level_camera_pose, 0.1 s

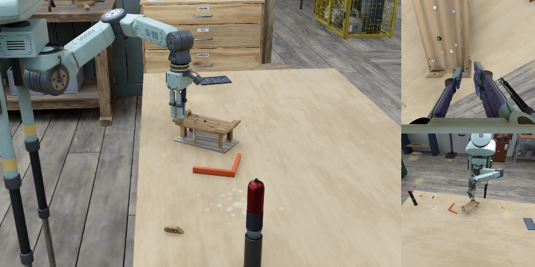R -74 643 1628, -2 100 0, -51 -1 -86, 25. Base. Camera 760, 0 41 91, 100 0 0
R482661657498600500449499414025 B500500500

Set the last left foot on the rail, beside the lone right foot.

R482660657
